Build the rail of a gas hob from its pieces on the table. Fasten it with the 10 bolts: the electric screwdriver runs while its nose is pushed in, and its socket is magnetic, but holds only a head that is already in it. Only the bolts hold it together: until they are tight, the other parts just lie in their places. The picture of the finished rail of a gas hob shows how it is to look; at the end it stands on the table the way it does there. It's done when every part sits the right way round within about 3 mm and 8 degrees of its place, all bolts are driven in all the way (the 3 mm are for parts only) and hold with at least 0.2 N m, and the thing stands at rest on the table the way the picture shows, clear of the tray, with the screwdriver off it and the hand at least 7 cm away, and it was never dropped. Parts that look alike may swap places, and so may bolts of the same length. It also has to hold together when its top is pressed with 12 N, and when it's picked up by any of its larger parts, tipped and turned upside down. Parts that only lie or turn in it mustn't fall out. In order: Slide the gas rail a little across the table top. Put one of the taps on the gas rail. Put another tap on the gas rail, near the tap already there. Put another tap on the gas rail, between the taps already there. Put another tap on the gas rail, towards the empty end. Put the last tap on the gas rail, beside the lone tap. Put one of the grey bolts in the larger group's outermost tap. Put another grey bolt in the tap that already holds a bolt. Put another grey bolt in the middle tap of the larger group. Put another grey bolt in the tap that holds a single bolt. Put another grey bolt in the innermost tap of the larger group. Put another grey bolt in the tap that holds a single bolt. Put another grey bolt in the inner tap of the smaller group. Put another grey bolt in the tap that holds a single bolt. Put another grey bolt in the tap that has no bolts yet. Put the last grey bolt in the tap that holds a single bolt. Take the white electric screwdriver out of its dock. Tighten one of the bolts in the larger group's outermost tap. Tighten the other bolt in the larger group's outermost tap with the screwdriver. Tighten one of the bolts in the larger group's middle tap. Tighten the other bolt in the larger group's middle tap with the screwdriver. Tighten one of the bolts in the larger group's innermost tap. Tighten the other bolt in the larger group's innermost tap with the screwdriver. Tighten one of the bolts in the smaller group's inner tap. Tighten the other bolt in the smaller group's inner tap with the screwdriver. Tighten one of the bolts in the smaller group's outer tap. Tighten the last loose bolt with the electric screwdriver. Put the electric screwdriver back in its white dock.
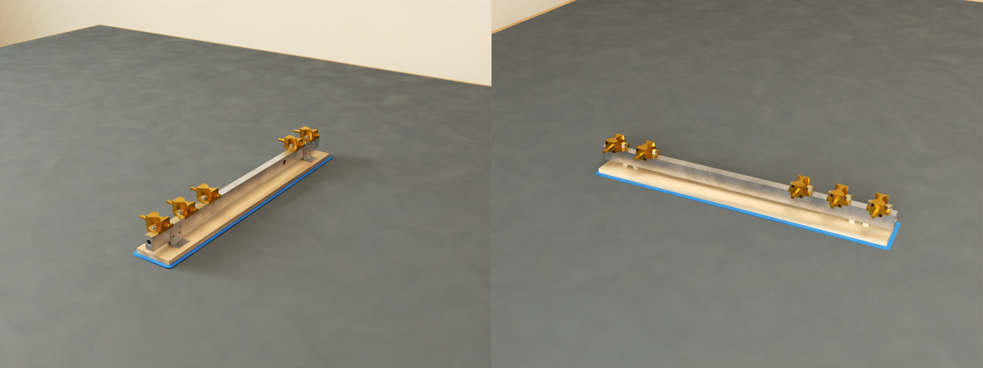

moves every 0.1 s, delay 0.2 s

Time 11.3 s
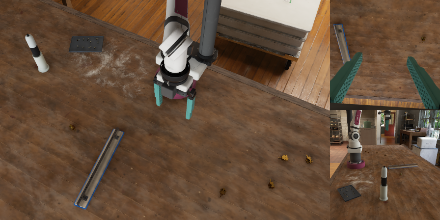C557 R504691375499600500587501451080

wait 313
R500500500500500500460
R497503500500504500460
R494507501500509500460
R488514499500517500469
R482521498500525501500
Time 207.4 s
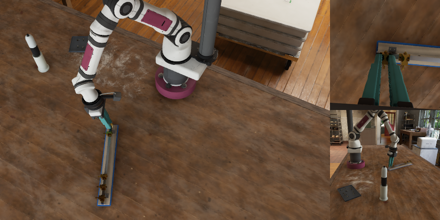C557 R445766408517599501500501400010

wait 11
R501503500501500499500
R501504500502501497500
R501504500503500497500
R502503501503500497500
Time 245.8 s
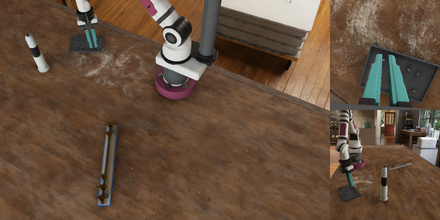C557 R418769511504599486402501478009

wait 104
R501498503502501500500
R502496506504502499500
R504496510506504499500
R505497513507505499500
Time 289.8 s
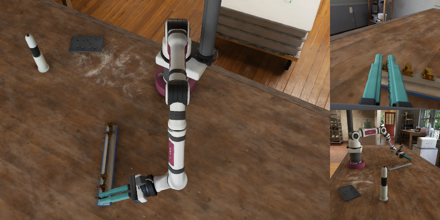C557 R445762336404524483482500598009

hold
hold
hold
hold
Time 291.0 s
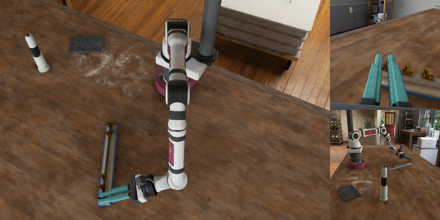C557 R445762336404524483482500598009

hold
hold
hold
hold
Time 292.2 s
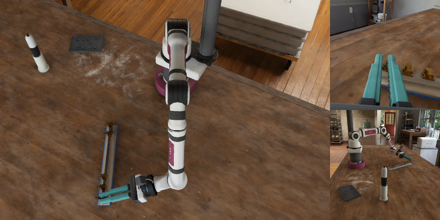C557 R445762336404524483482500598009

hold
hold
hold
hold
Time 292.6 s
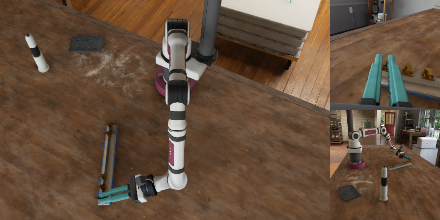C557 R445762336404524483482500598009

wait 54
R500499500
R500497500
R500493500498502498500
R500489501496505497515
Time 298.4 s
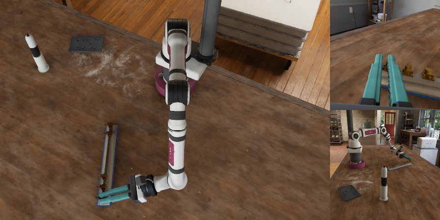C557 R445762336404524483482500598009

R500488504491512494500
R500490506484519491500
R499494508479525489500
R499498510475530487500
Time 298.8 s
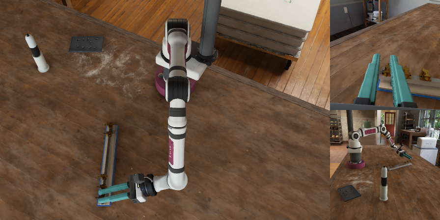C557 R445758337405529492496512599024

R500501510473534487500
R501502510472536488500
R500502511473536490500
R500501511473537491500
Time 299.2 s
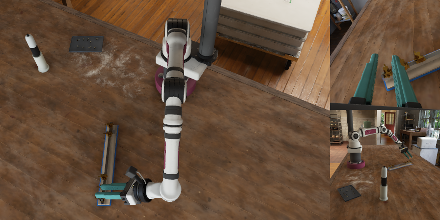C557 R445757341416550521545544578024

R501501511474538492500
R501502510475539493500
R501502511476540493500
R500501511477540493500
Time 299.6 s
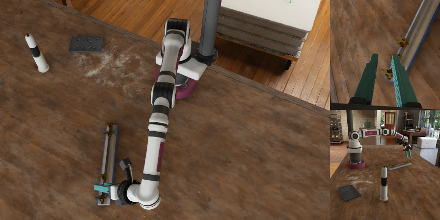C557 R445757346441572537580556519024

R500501510478541494500
R501501510478542493500
R501501510479542493500
R501500511481542492500
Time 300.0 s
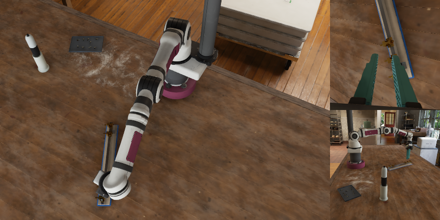C557 R445758351473589535575543450024

R501499508486532494500
R501499503494514497500
hold
R500500500500500499500
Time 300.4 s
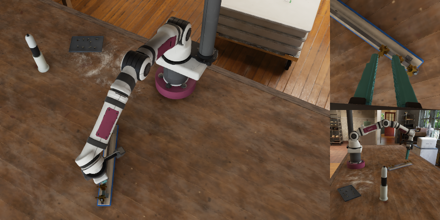C557 R446758355496598520540520411024

hold
hold
hold
hold
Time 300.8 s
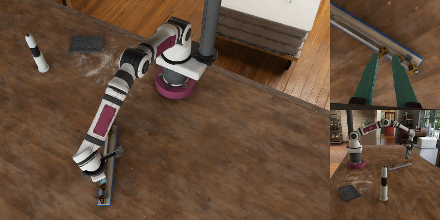C557 R446758355497598520540520410024

R500501502497509498500
R501503506491524495500
R501504506488530494500
R500506505490525494500
R499506503493516496500
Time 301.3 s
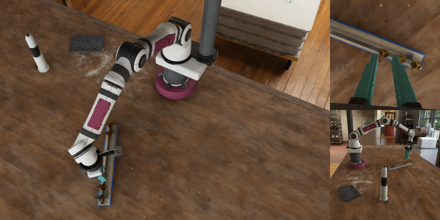C557 R446760357508599506509506401024

R499505501497508498500
R500504501
hold
hold
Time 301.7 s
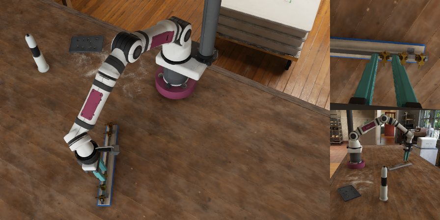C557 R446762357512599501498501400024

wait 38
R500501499
R499503500499500500500
R498506500
R498508500
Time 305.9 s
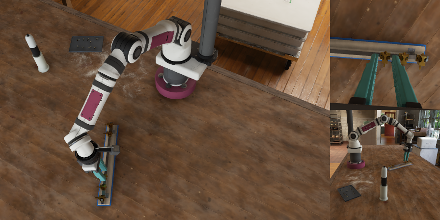C557 R446762357512599501498501400024

R499507501
R499504501
R500502501
R500501500
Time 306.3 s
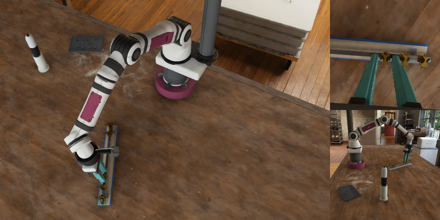C557 R445765358512599501498501400024

hold
R500500500500500500476
hold
hold
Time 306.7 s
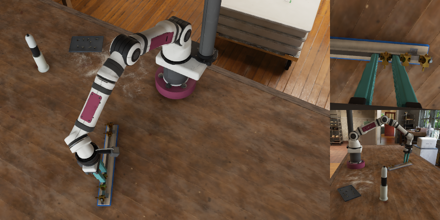C557 R445766358512599500499501400019

hold
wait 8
R500500500500500503500
R501500500500500506500
R501500500500499508500
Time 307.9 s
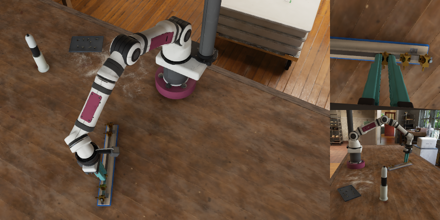C557 R445766358510600500498500400011

R501500499500499507500
R501500499500500504500
R501501500
R500502500
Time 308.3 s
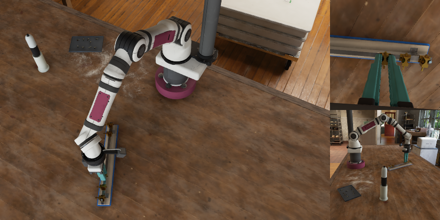C557 R445766357500600500499500400011

hold
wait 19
R500502500499500500500
R500502499497500500500
R501503499496500499500
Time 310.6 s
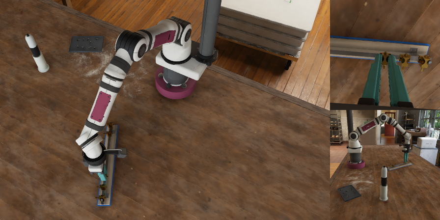C557 R446766357500600500499500400011

hold
R501503499499500500500
R501503498
hold
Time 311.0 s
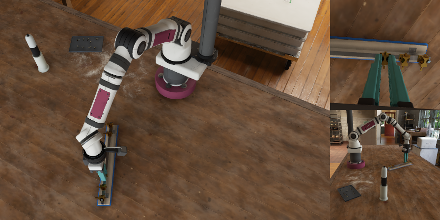C557 R446766357500600496499496400011

hold
R500502498500500500500
R500502498502500500500
R500502499503500500500
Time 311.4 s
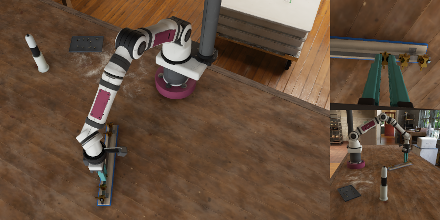C557 R446766357500600497499497400011

R500502500502500500500
hold
R499502501
hold
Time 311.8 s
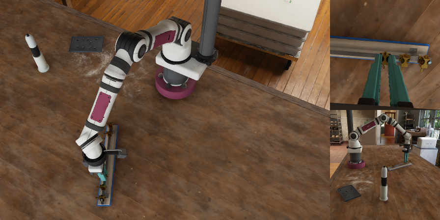C557 R446766357500600500499500400011

hold
hold
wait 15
R500501501501500501514
R500501501501500501507
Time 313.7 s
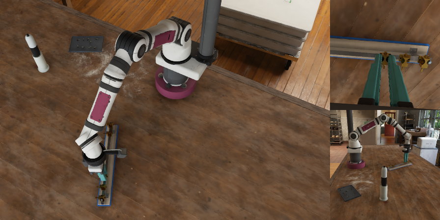C557 R446766357500600500499500400011

R500500500
hold
hold
hold
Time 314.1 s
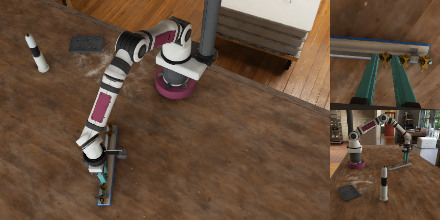C557 R446766357499600501499501400018

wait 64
R500499500
R500497500
R499492502
R498487505500501500500
R497486511500505500492
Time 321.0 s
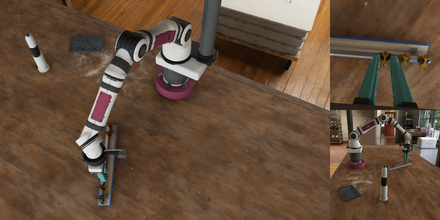C557 R445763358499600501499501400018

R496487520500508499500
R495492530500512499500
R493498540500516500500
R492501545501518500500
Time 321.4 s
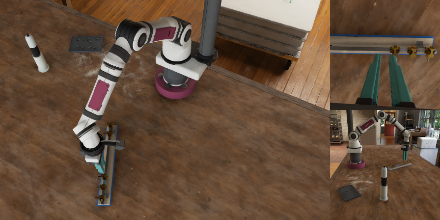C557 R444759366500600500487500401009

R492501546501519500500
R492500546501520500500
R493500548502520500500
R493500549502519500500
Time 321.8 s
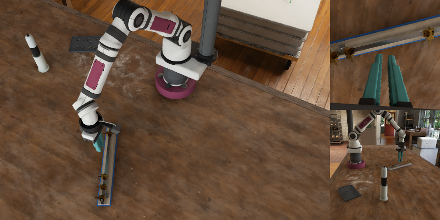C557 R440759386500600499460499409009

R492500549501519500500
R491501549501520500500
R489502549502520500500
R489503549502519500500
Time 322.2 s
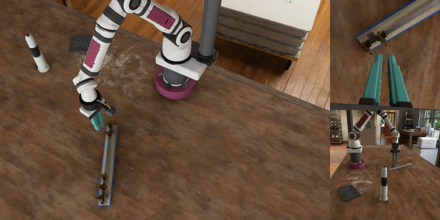C557 R437759407500600499435500424009

R491503549501519500500
R492504549501519500500
R493504549502520500500
R493504550502520500500
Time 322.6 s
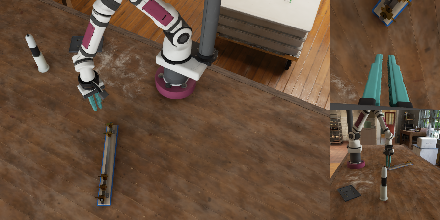C557 R433760428501600499416500446009

R493505550501519500500
R493504549501519500500
R493502548502519500500
R493501548502519500500
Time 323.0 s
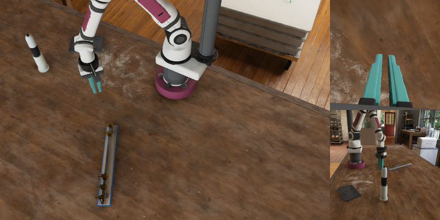C557 R430762449501600499404500473009

R493502548502520500500
R492502548502520500500
R490500549502519500500
R489499550502519500500
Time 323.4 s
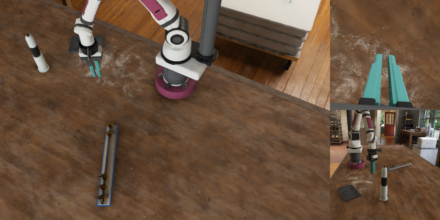C557 R427763470501600499400501502009

R489500550502520500500
R489501550502520500500
R490502550502519500500
R492503550501519500500
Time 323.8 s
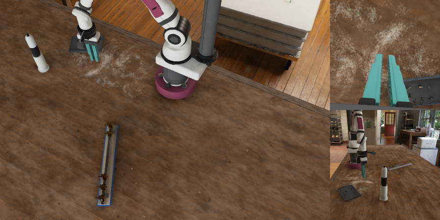C557 R422763494501600499406502535009

R492504549501519500500
R491505548502519500500
R491506547502518500500
R493507540502515501500
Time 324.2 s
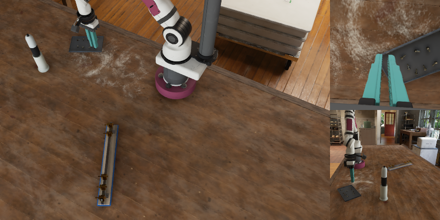C557 R419764512502600498418502557009

R495509528502511501500
R497509517501507500500
R499507509501504500500
R500504504
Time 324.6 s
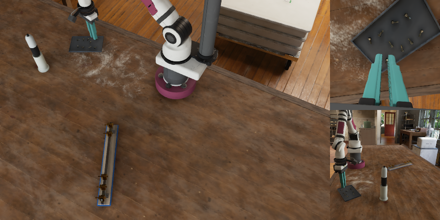C557 R417768525502600499429502571009

R500502501
R500501500
hold
hold
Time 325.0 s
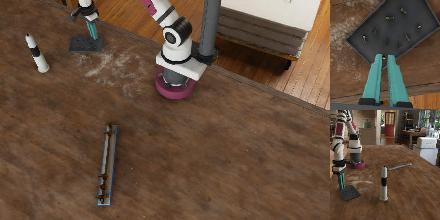C557 R417769526501600500430501572009

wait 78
R500501499500502500500
R499503499500504500500
R498505499500507500500
R498507499500509500500
R498506499500507500500
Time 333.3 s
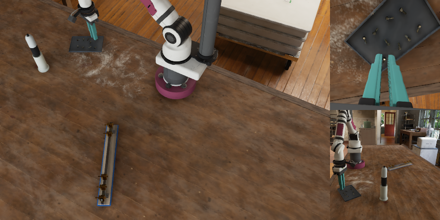C557 R416770525501600500435501576009

R499504500
R500503500
R500502500
hold
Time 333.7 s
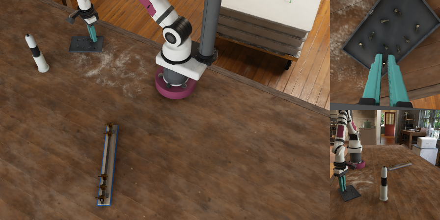C557 R416772525501600499440501580009

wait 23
R501500500500501500497
hold
hold
hold
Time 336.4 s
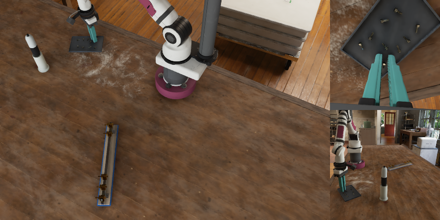C557 R416773525501600499440501580006

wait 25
R500499500
R500497500
R501495500500499500500
R501491496500495499500
R502488490501490497500
